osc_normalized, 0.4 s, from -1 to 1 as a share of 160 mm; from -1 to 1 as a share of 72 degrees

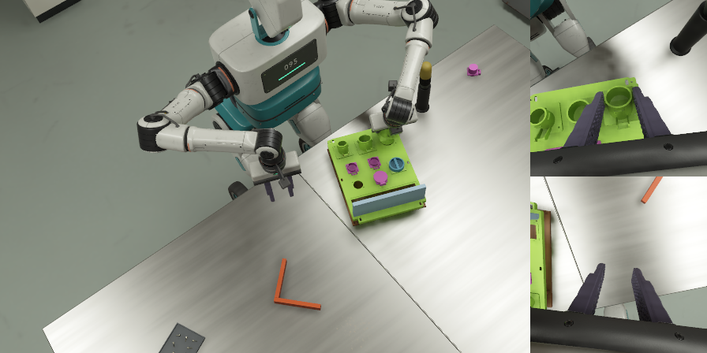R 423 -257 170, -1 1 -100, -39 -92 -1, 43. L 404 153 92, -40 21 -89, 44 90 2, 45. Base. Camera 1211 -631 1663, -49 21 -85, 58 80 -14

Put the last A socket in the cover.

[0.000, 0.000, 0.000, 0.000, 0.000, 0.000, 0.32, 0.007, 0.001, -0.014, 0.025, 0.058, 0.000, 0.47, 0.000, 0.000, 0.000]
